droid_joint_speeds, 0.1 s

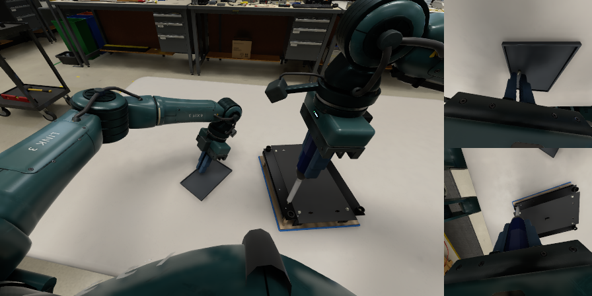R joints 100 36 -79 119 -74 101 -13, 349 -105 997, -1 -1 -100, 99 14 -1, 29. L joints 82 14 -104 65 -87 102 6, 473 147 781, -35 36 -87, -72 -69 0, 7. Torso joints 322. Base. Head 10 45. Camera 110 14 1253, 70 12 -71, 17 -98 0

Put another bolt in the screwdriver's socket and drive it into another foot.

[0.09, -0.28, -0.05, -0.29, 0.01, -0.01, 0.72, 1.00, -0.01, 0.36, 0.29, 0.42, 0.20, -0.26, -0.22, 0.92, -0.006, 0.000, 0.000, 0.00, 0.00, 0.00]
